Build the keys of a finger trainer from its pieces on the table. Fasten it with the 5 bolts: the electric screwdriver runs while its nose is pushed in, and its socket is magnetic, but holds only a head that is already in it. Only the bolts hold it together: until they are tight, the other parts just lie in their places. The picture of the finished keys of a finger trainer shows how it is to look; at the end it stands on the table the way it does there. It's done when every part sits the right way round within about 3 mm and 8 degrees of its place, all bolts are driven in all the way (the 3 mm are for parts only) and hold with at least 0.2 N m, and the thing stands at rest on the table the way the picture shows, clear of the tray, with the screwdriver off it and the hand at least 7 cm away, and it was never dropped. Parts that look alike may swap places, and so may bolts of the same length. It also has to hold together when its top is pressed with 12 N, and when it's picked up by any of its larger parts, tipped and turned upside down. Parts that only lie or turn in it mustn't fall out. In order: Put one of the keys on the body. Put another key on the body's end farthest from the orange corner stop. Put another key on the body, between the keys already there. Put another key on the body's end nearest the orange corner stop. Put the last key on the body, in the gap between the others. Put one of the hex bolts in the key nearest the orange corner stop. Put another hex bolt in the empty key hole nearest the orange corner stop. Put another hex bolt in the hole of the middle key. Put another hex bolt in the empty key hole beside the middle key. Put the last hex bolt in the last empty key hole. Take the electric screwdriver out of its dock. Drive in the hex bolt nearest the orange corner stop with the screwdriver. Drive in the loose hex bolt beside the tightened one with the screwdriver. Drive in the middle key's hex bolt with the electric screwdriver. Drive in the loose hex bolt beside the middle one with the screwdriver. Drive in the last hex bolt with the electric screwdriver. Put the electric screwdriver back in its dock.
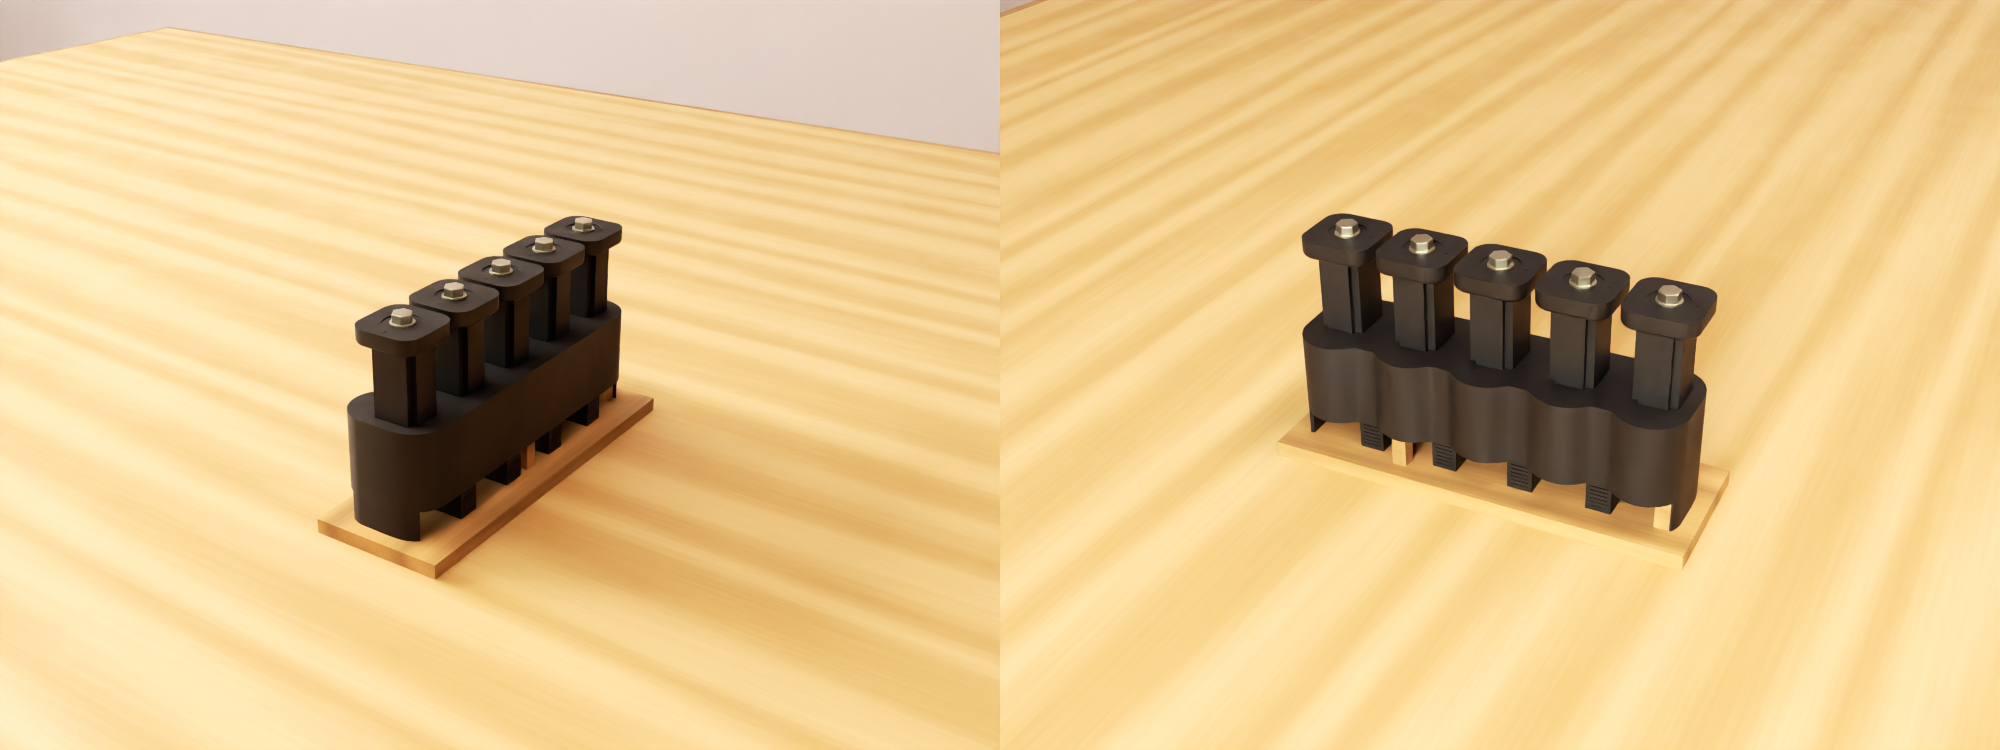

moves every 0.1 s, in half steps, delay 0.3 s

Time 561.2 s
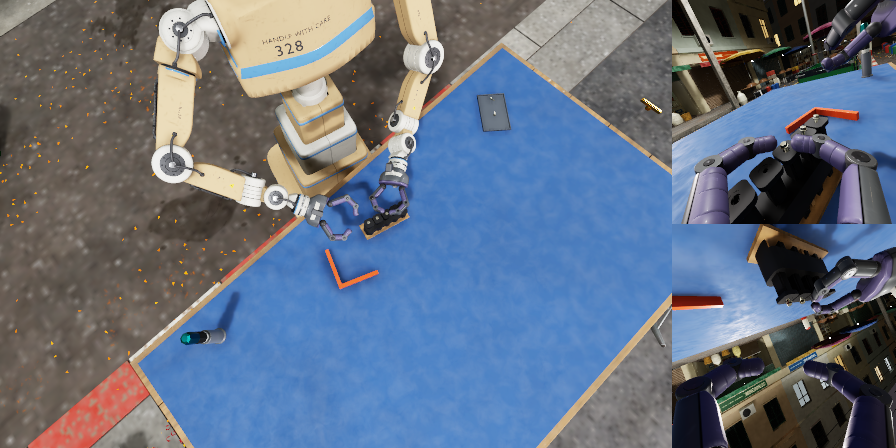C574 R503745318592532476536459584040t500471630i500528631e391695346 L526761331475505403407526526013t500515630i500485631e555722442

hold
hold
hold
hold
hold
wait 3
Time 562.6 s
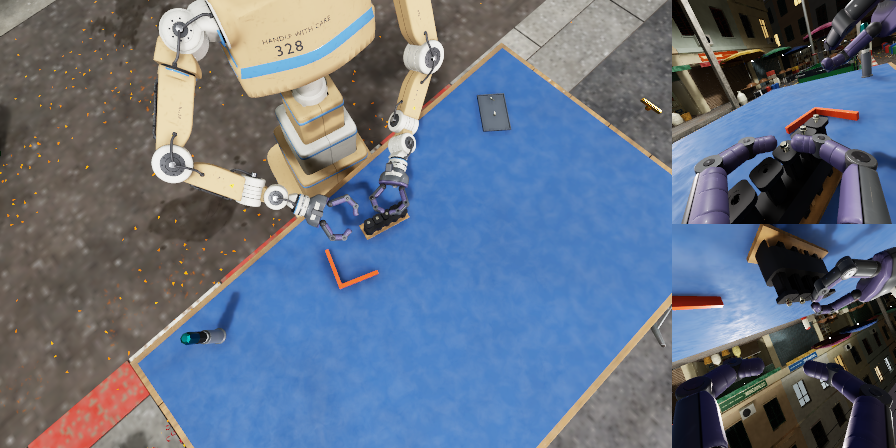C574 R503745318592532476536459584040t500471630i500528631e391695346 L526761331475505403407526526013t500515630i500485631e555722442

hold
hold
hold
hold
hold
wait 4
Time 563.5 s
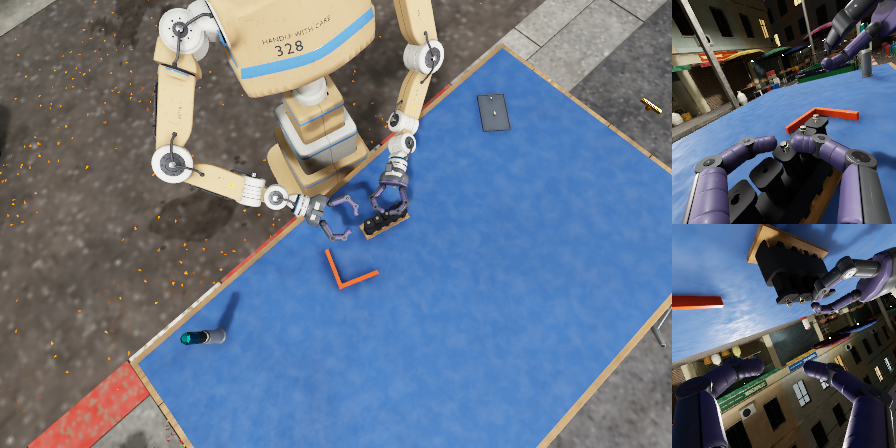C574 R503745318592532476536459584040t500471630i500528631e391695346 L526761331475505403407526526013t500515630i500485631e555722442

hold
hold
hold
hold
hold
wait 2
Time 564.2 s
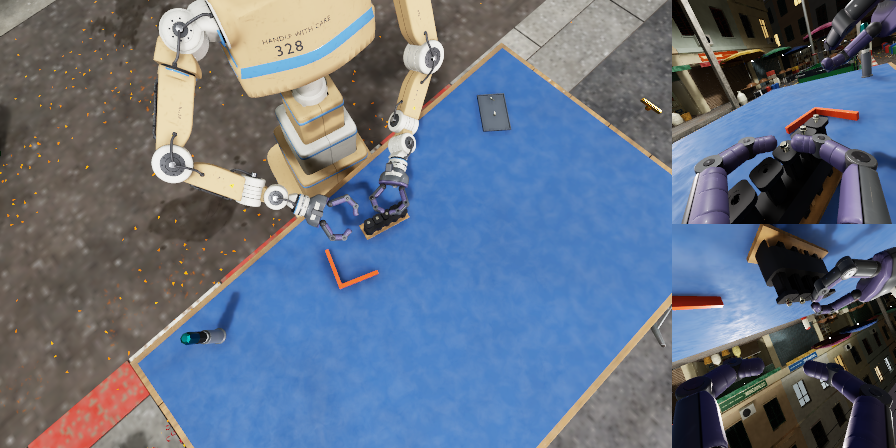C574 R503745318592532476536459584040t500471630i500528631e391695346 L526761331475505403407526526013t500515630i500485631e555722442

hold
hold
hold
hold
hold
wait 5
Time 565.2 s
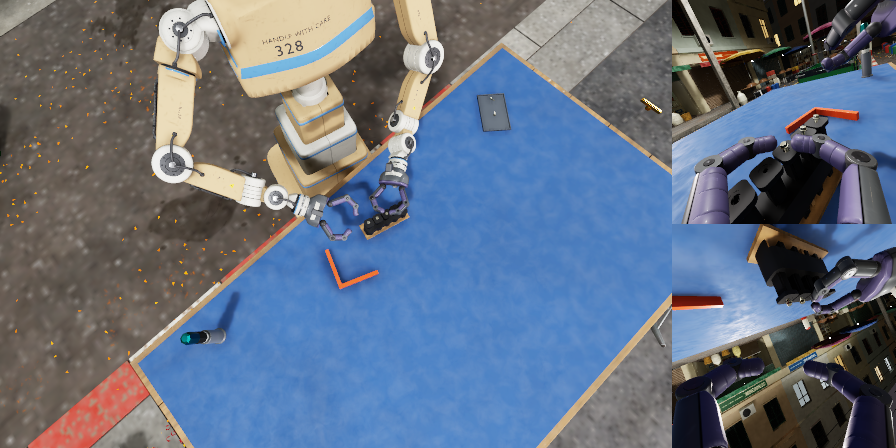C574 R503745318592532476536459584040t500471630i500528631e391695346 L526761331475505403407526526013t500515630i500485631e555722442

hold
hold
hold
hold
hold
hold
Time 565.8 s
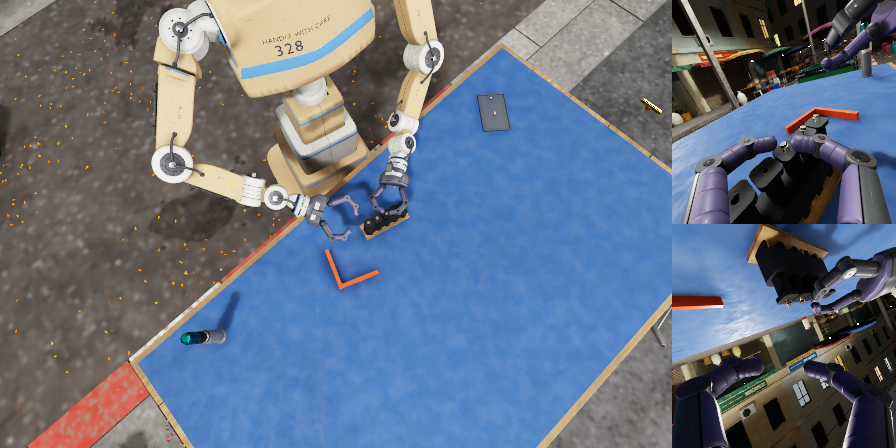C574 R503745318592532476536459584040t500471630i500528631e391695346 L526761331475505403407526526013t500515630i500485631e555722442

hold
hold
hold
hold
hold
hold
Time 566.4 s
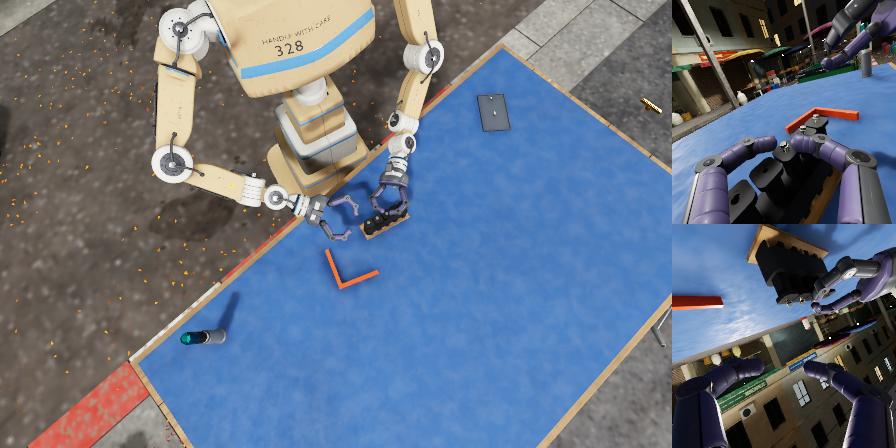C574 R503745318592532476536459584040t500471630i500528631e391695346 L526761331475505403407526526013t500515630i500485631e555722442

hold
hold
hold
hold
hold
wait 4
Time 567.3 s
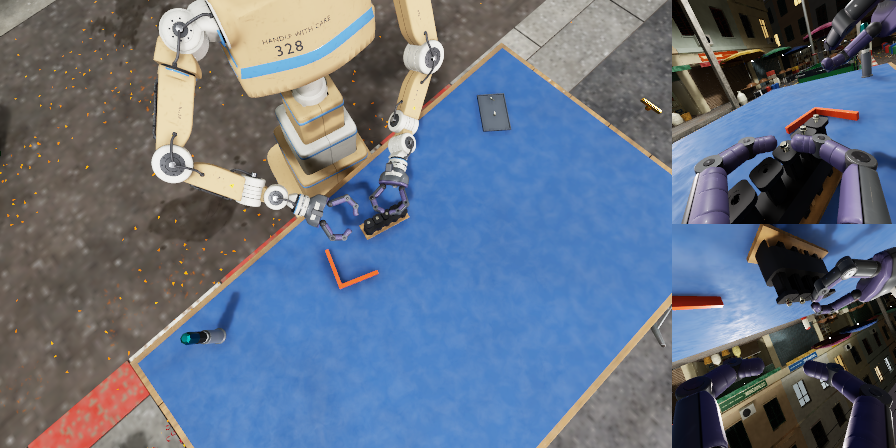C574 R503745318592532476536459584040t500471630i500528631e391695346 L526761331475505403407526526013t500515630i500485631e555722442

hold
hold
hold
hold
hold
hold
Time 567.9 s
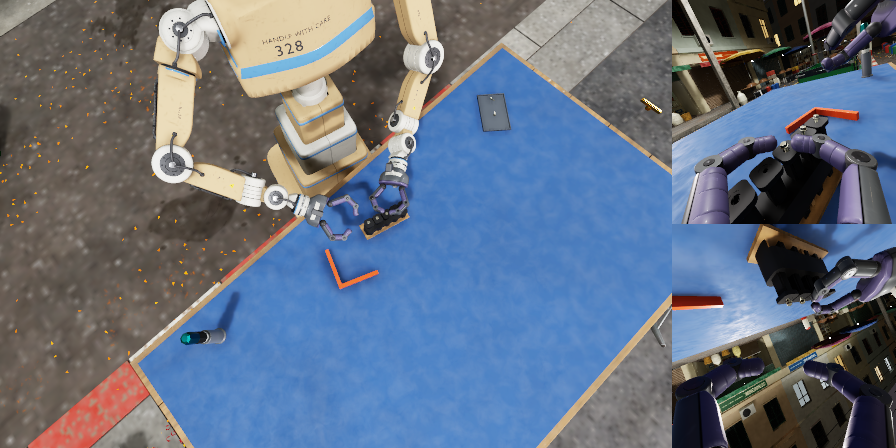C574 R503745318592532476536459584040t500471630i500528631e391695346 L526761331475505403407526526013t500515630i500485631e555722442

hold
hold
hold
hold
hold
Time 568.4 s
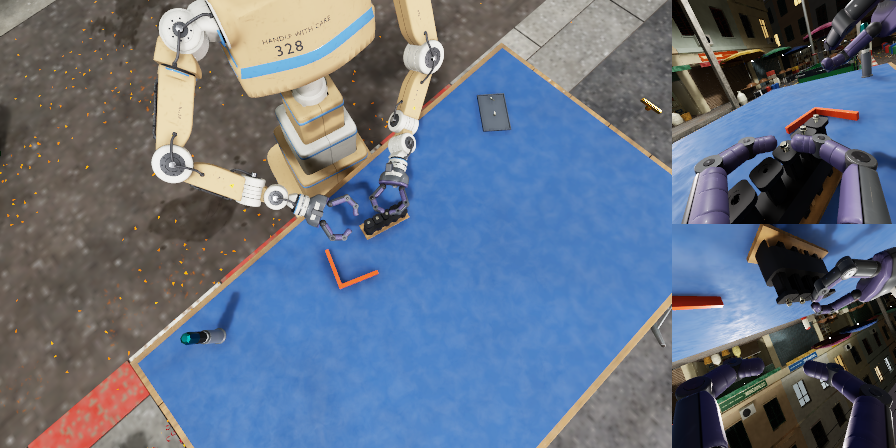C574 R503745318592532476536459584040t500471630i500528631e391695346 L526761331475505403407526526013t500515630i500485631e555722442

hold
hold
hold
hold
hold
hold
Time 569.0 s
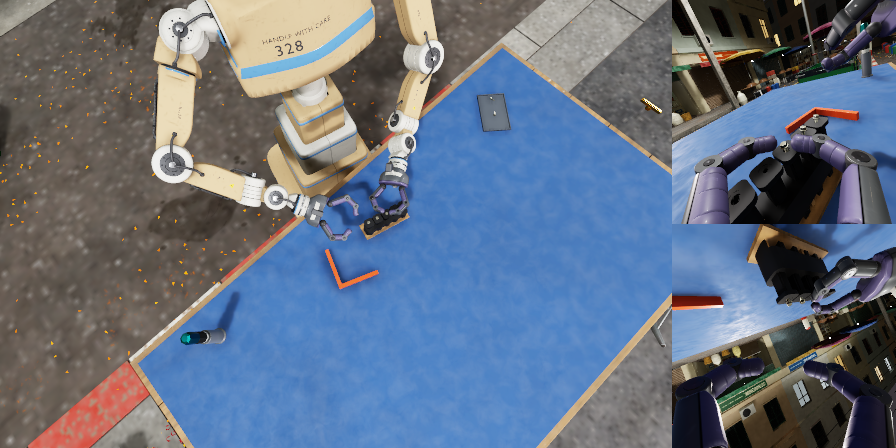C574 R503745318592532476536459584040t500471630i500528631e391695346 L526761331475505403407526526013t500515630i500485631e555722442

hold
hold
hold
hold
hold
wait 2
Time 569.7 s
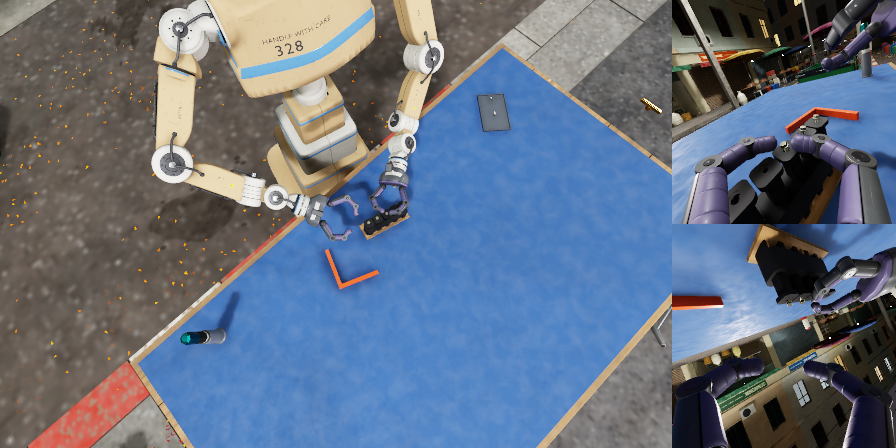C574 R503745318592532476536459584040t500471630i500528631e391695346 L526761331475505403407526526013t500515630i500485631e555722442

hold
hold
hold
hold
hold
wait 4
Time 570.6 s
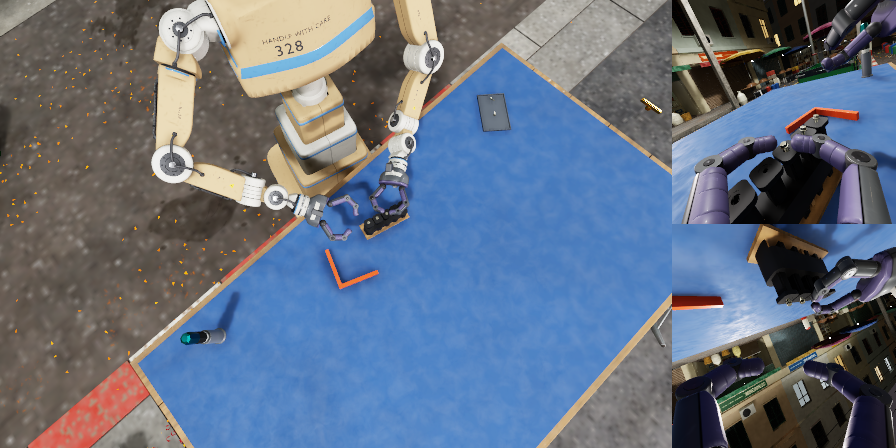C574 R503745318592532476536459584040t500471630i500528631e391695346 L526761331475505403407526526013t500515630i500485631e555722442

hold
hold
hold
hold
hold
hold
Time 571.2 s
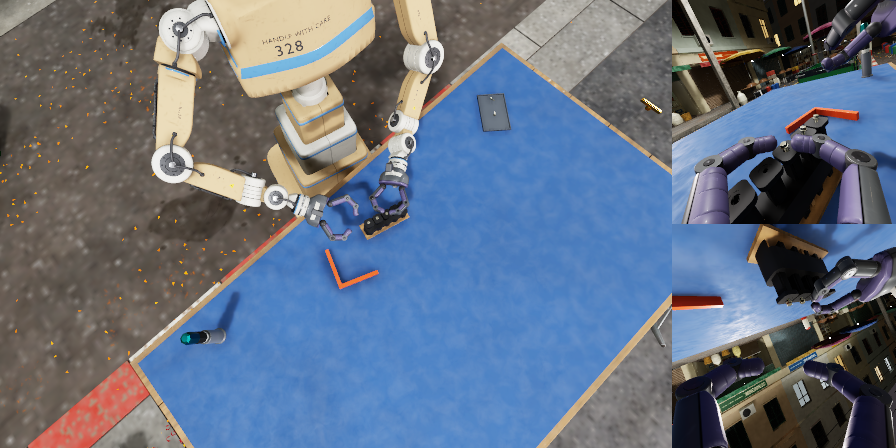C574 R503745318592532476536459584040t500471630i500528631e391695346 L526761331475505403407526526013t500515630i500485631e555722442

hold
hold
hold
hold
hold
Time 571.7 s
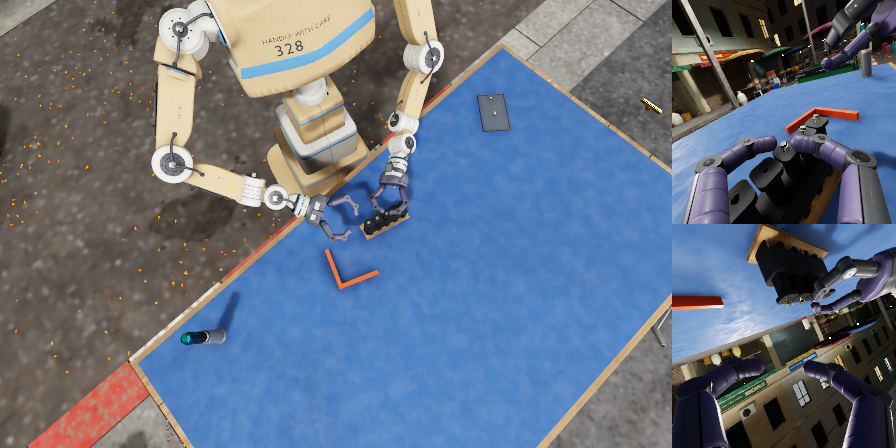C574 R503745318592532476536459584040t500471630i500528631e391695346 L526761331475505403407526526013t500515630i500485631e555722442

hold
hold
hold
hold
hold
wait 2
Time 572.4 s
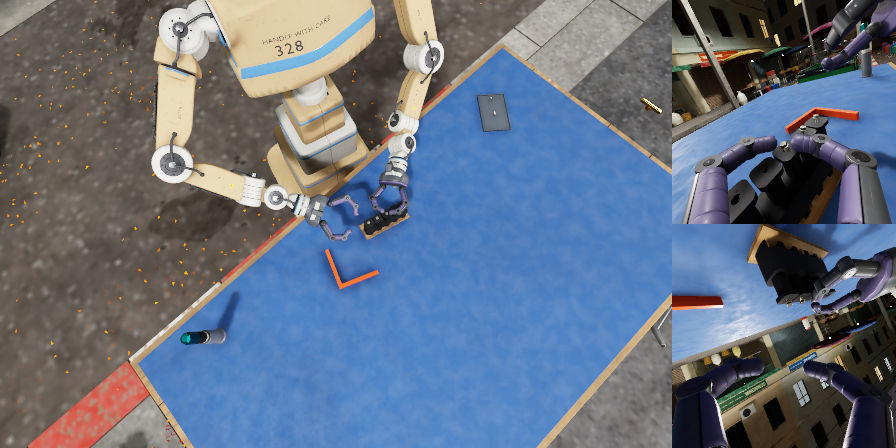C574 R503745318592532476536459584040t500471630i500528631e391695346 L526761331475505403407526526013t500515630i500485631e555722442

hold
hold
hold
hold
hold
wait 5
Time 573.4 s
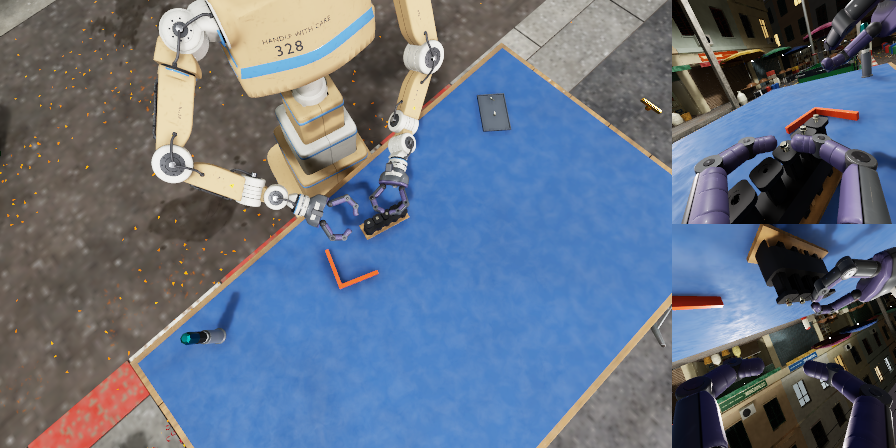C574 R503745318592532476536459584040t500471630i500528631e391695346 L526761331475505403407526526013t500515630i500485631e555722442

hold
hold
hold
hold
hold
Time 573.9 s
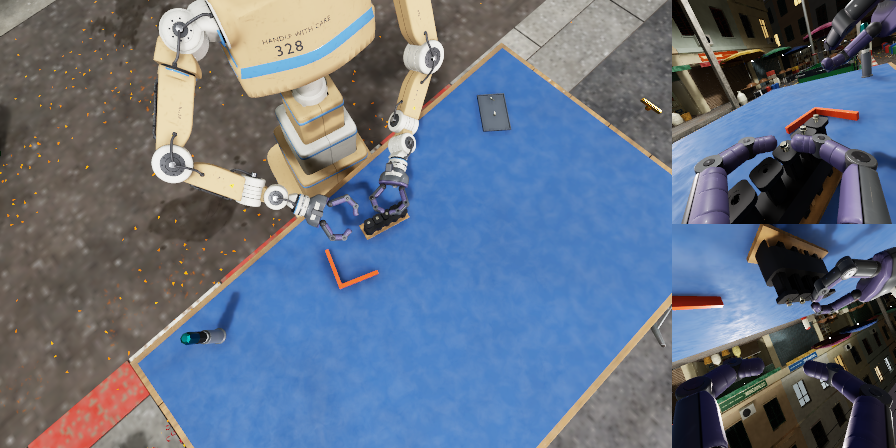C574 R503745318592532476536459584040t500471630i500528631e391695346 L526761331475505403407526526013t500515630i500485631e555722442

hold
hold
hold
hold
hold
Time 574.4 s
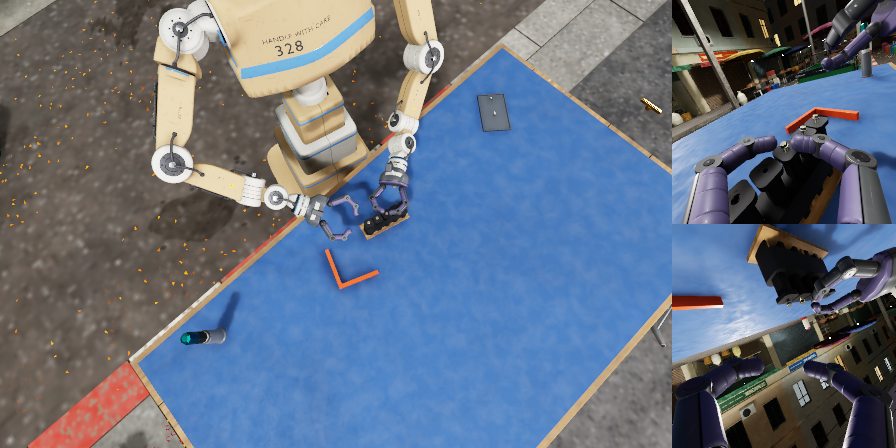C574 R503745318592532476536459584040t500471630i500528631e391695346 L526761331475505403407526526013t500515630i500485631e555722442

hold
hold
hold
hold
hold
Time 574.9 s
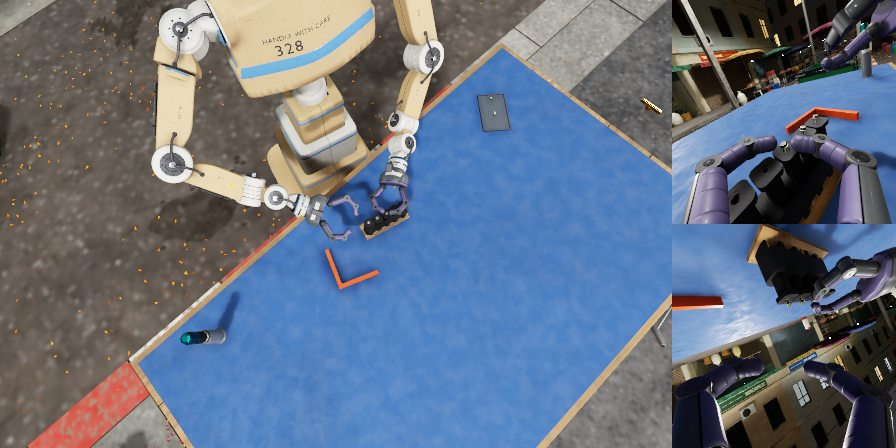C574 R503745318592532476536459584040t500471630i500528631e391695346 L526761331475505403407526526013t500515630i500485631e555722442

hold
hold
hold
hold
hold
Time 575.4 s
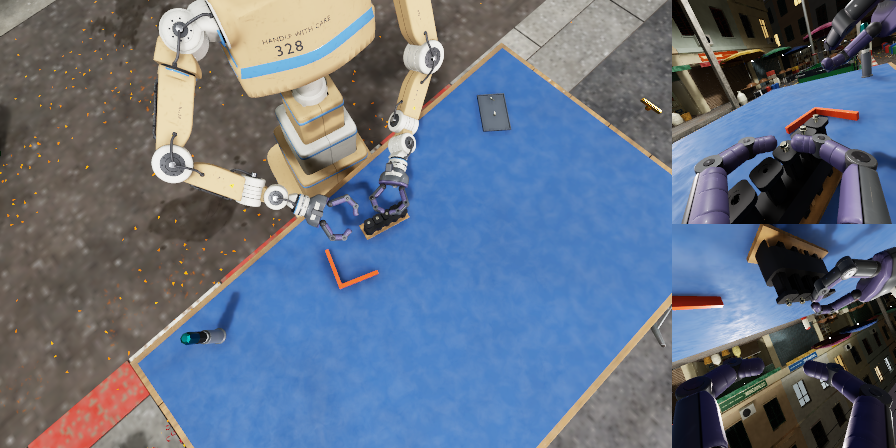C574 R503745318592532476536459584040t500471630i500528631e391695346 L526761331475505403407526526013t500515630i500485631e555722442

hold
hold
hold
hold
hold
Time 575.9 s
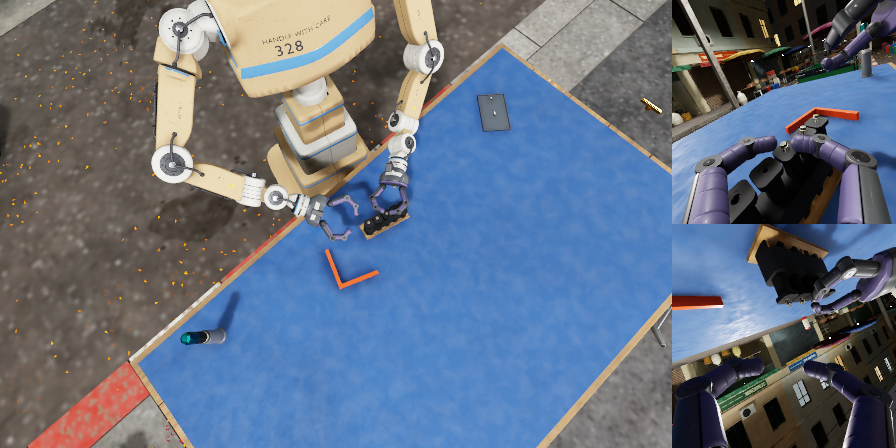C574 R503745318592532476536459584040t500471630i500528631e391695346 L526761331475505403407526526013t500515630i500485631e555722442

hold
hold
hold
hold
hold
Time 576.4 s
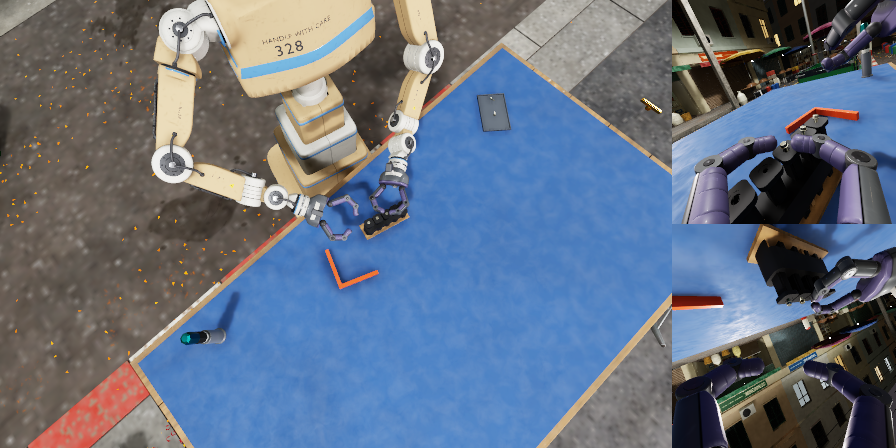C574 R503745318592532476536459584040t500471630i500528631e391695346 L526761331475505403407526526013t500515630i500485631e555722442

hold
hold
hold
hold
hold
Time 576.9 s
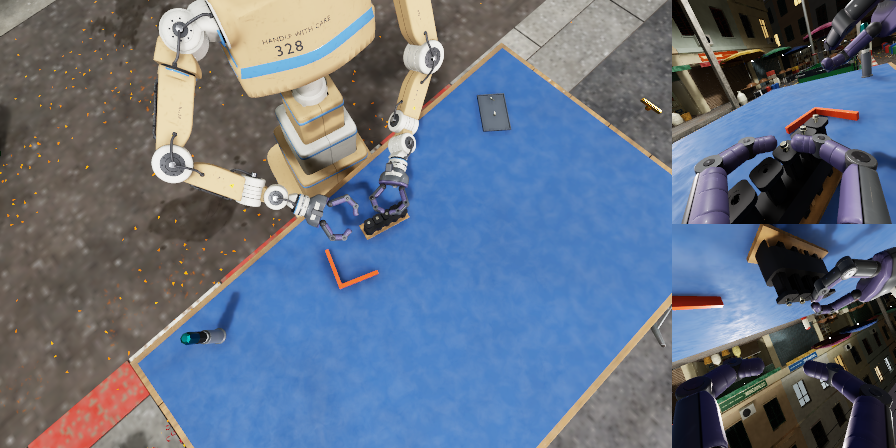C574 R503745318592532476536459584040t500471630i500528631e391695346 L526761331475505403407526526013t500515630i500485631e555722442

hold
hold
hold
hold
hold
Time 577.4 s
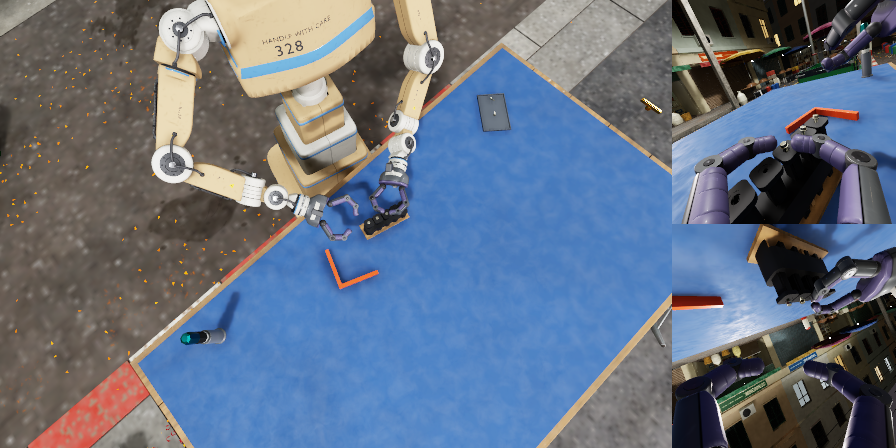C574 R503745318592532476536459584040t500471630i500528631e391695346 L526761331475505403407526526013t500515630i500485631e555722442

hold
hold
hold
hold
hold
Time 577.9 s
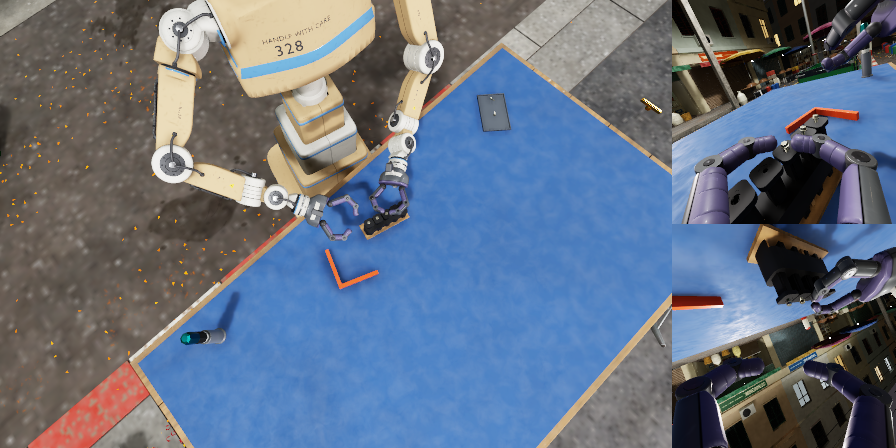C574 R503745318592532476536459584040t500471630i500528631e391695346 L526761331475505403407526526013t500515630i500485631e555722442

hold
hold
L500494504
L501488508
L507480512503500501500
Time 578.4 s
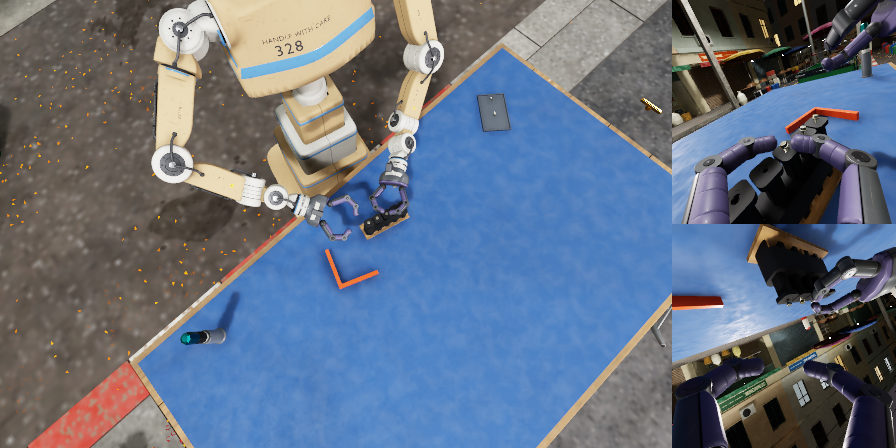C574 R503745318592532476536459584040t500471630i500528631e391695346 L526761331475505403407526526013t500515630i500485631e555722442

L514472520509500501500
L523466532515500500500
L536464542522500500500
L549468552527500498500e590448537
L559476561533500497500
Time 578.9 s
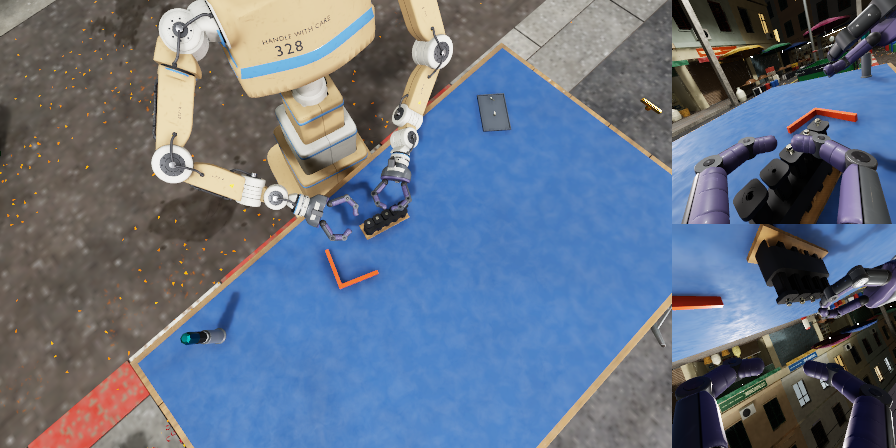C574 R503745318592532476536459584040t500471630i500528631e391695346 L528757333475508403407525526013t500515630i500485631e561721445

L565484567533500497500
L571490571533498497500
L574498574532498498500
L576502573528498500500e549436547
L580504571527498498500
